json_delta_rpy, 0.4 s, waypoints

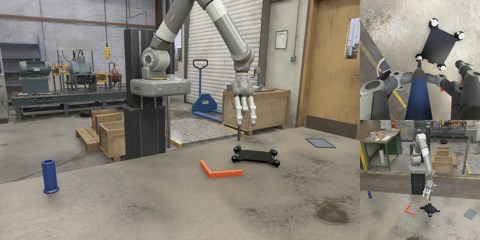R 480 216 171, 1 1 -100, 88 -47 1, 22, tips 0 -26 157, 30 94 176, 0 20 160, -30 94 176. Base. Camera 1335 -644 426, -83 52 -22, 53 85 0

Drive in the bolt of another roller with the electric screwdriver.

{"arm": {"position": {"x": 14.5, "y": 9.1, "z": -6.4}, "rotation": {"roll": -0.2, "pitch": 0.5, "yaw": 0.0}, "grip": 0.05, "thumb": {"thumb_x": 0.0, "thumb_y": 15.1, "thumb_z": -7.5}, "middle": {"middle_x": 0.0, "middle_y": -25.0, "middle_z": -14.9}, "ring": {"ring_x": 0.0, "ring_y": -0.1, "ring_z": 0.0}}, "base": {"forward": 0.2, "left": 0.0, "turn_left": 0.0}}
